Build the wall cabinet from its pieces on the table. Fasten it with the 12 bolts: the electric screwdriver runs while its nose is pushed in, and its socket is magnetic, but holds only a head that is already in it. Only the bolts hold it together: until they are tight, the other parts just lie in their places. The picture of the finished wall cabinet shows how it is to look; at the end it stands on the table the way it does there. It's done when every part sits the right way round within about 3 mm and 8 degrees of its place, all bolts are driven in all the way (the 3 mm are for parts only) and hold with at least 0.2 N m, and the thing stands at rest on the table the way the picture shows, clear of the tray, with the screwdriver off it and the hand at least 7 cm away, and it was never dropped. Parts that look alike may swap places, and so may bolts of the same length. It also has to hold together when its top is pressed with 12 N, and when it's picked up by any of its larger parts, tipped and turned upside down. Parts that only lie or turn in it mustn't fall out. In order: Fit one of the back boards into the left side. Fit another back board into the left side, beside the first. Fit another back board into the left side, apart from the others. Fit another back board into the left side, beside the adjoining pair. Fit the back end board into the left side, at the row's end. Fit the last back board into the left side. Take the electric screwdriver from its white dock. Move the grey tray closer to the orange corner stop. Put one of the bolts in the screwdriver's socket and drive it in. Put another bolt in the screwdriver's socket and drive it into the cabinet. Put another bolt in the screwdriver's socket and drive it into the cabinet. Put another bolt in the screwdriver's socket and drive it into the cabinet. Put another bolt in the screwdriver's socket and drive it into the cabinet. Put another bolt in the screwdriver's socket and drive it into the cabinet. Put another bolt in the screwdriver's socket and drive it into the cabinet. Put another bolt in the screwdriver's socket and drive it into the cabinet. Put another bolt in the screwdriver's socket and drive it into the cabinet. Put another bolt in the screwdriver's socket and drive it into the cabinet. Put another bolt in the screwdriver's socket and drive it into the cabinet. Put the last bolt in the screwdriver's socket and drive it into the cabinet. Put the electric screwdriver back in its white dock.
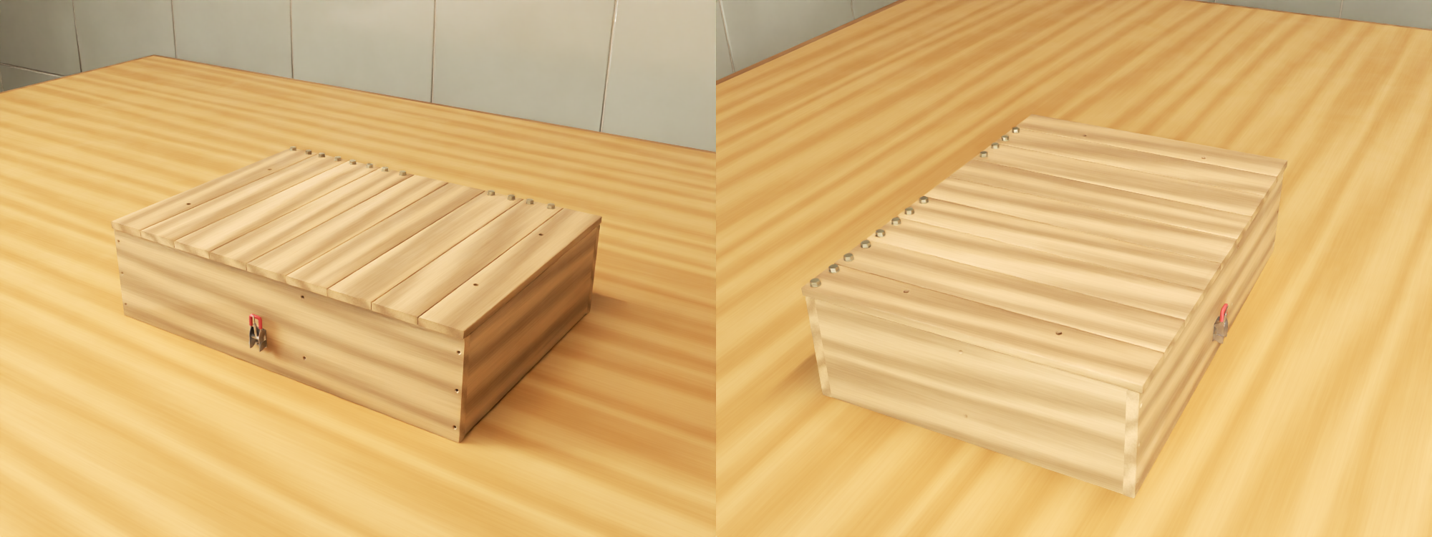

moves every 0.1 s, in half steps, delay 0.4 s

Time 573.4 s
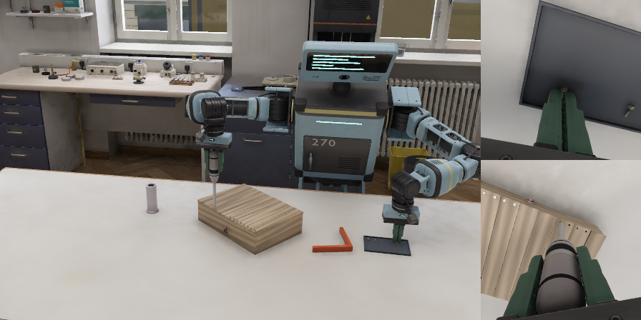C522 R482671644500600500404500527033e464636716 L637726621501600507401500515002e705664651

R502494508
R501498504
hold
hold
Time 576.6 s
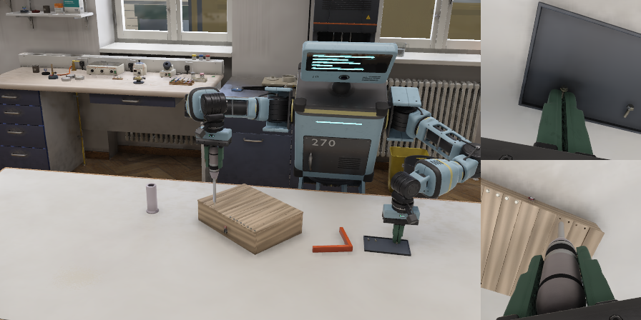C522 R482668645500600499404501527033e463635717 L637726621501600507401500515002e705664651

hold
hold
hold
hold
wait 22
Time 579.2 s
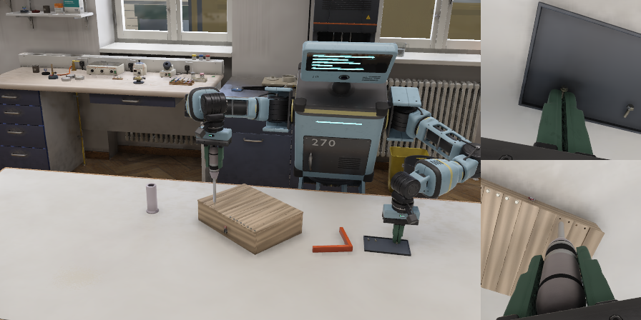C522 R482668645500600499404500527033e464635717 L637726621501600507401500515002e705664651

R501506496
R500514494
R500516494
R499514498
R500514500
R500518500
R500520500
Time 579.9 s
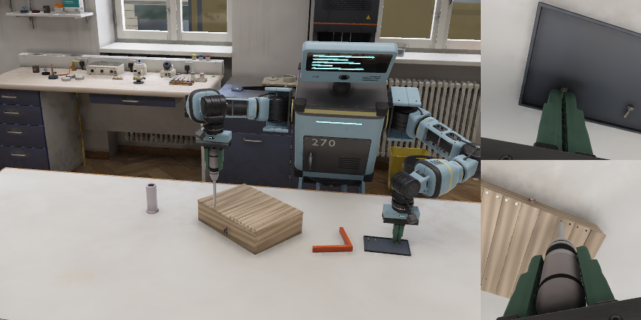C522 R482670644500600499404501527033e464635716 L637726621501600507401500515002e705664651

R499522498
R499524498
L498502499
hold
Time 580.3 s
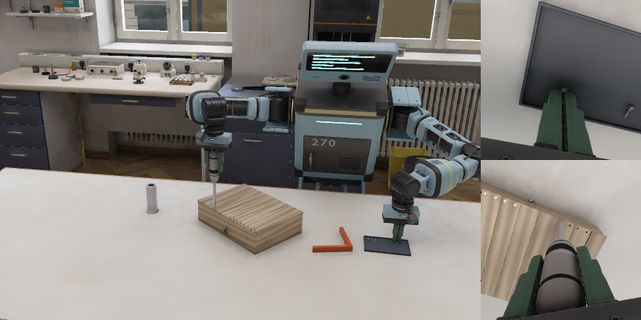C522 R482671644500600499404500527033e463636716 L637726621501600507401500515002e704664651

hold
hold
R498514499
R498502501
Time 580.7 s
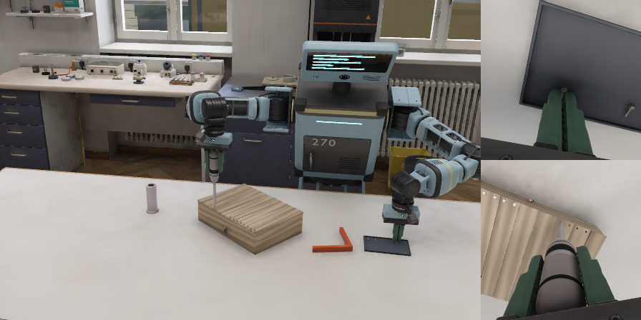C522 R482672644499600499404500527032e464636716 L637726621501600507401500515002e704664651

R500488500
R500478500
R501478502
R504486507
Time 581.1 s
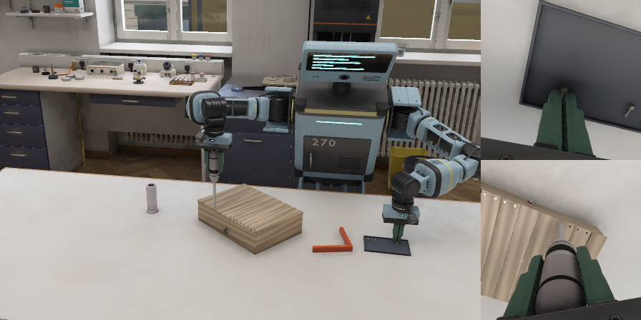C522 R482672644499600499404500527032e463636716 L637726621501600507401500515002e704664651

R504496507
R501498504
hold
hold
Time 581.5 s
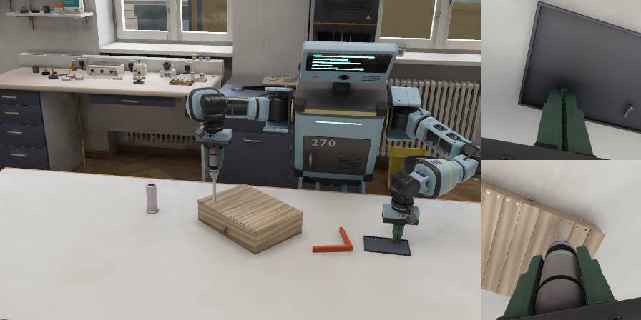C522 R482668644500600499404501527032e464635716 L636726621501600507401500515002e704664651

hold
hold
hold
hold
hold
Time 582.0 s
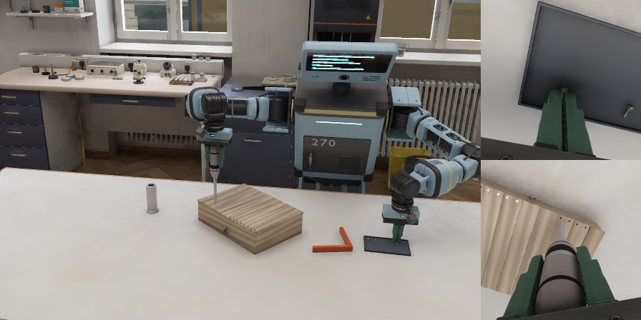C522 R482668645500600499404501527032e463635717 L636726621501600507401500515002e704664651

hold
hold
hold
hold
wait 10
